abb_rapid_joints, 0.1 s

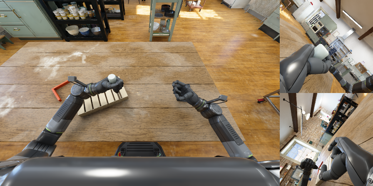R joints -11 39 -2 112 140 -42 -2, 372 -171 925, -6 97 21, 100 6 0, 30, tips 16 16 107, 16 78 107, 6 44 74, -10 40 66, -21 39 59. L joints 13 38 -18 112 131 -54 7, 349 75 979, -50 -86 8, -86 48 -15, 0, tips 35 -63 103, 20 -37 69, 5 -35 69, -9 -31 64, -22 -30 62. Torso joints 251. Base. Head 0 53. Camera 101 0 1325, 53 0 -85, 0 -100 0
T_ROB_R: MoveAbsJ [-10.8,39.3,-1.6,112.3,140.2,-41.6,-1.6], vmax, fine, tool0;
T_ROB_R: g_MoveTo 29.8;
T_ROB_R: Set_thumb [15.9,16.0,106.9];
T_ROB_R: Set_index [16.0,77.7,107.3];
T_ROB_R: Set_middle [5.8,43.9,74.2];
T_ROB_R: Set_ring [-10.0,40.0,65.9];
T_ROB_R: Set_little [-21.1,39.1,59.3];
T_ROB_L: MoveAbsJ [13.0,37.7,-17.8,111.9,130.9,-54.1,7.1], vmax, fine, tool0;
T_ROB_L: g_MoveTo 0.0;
T_ROB_L: Set_thumb [34.9,-63.3,102.8];
T_ROB_L: Set_index [19.9,-36.7,68.8];
T_ROB_L: Set_middle [5.4,-35.1,68.6];
T_ROB_L: Set_ring [-9.1,-31.4,64.3];
T_ROB_L: Set_little [-21.7,-30.0,62.3];
Set_torso [250.7];
Set_base [0.0,0.0,0.0];
Set_head [0.1,53.3];

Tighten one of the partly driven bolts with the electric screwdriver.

T_ROB_R: g_MoveTo 29.4;
T_ROB_R: Set_thumb [15.2,16.0,106.8];
T_ROB_R: Set_index [15.6,77.7,107.2];
T_ROB_R: Set_middle [5.8,44.0,74.3];
T_ROB_R: Set_ring [-10.0,39.9,65.9];
T_ROB_R: Set_little [-20.5,39.3,59.2];
T_ROB_L: MoveAbsJ [12.7,37.3,-17.8,111.5,131.3,-54.3,6.9], vmax, fine, tool0;
T_ROB_L: Set_thumb [34.0,-65.3,101.7];
T_ROB_L: Set_index [20.8,-45.6,55.8];
T_ROB_L: Set_middle [4.8,-46.2,58.7];
T_ROB_L: Set_ring [-10.3,-43.3,53.6];
T_ROB_L: Set_little [-22.0,-41.0,47.2];
